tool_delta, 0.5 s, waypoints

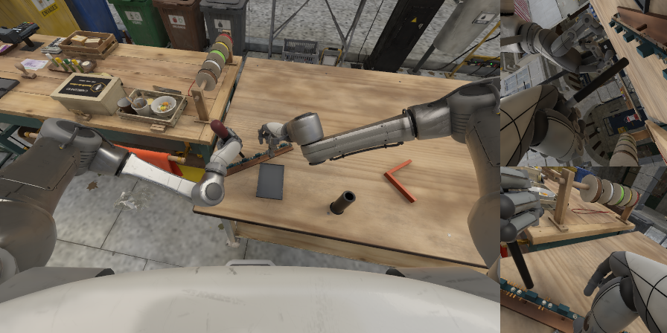R 53 614 460, -24 97 -10, -38 0 92, 21, tips 15 25 122, 17 77 123, 7 47 80, -11 44 71. L -94 523 467, -37 5 93, -89 27 -37, 0, tips 23 -67 113, 22 -45 68, 6 -43 69, -11 -41 63. Base. Head 0 58. Camera 681, 0 85 53, 100 0 0

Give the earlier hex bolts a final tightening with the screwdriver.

R400505472502500496499t500500500i500500500m500500499r500500500 L509420503499502517500t501495497i500497496m500495497r499494496 B500500500
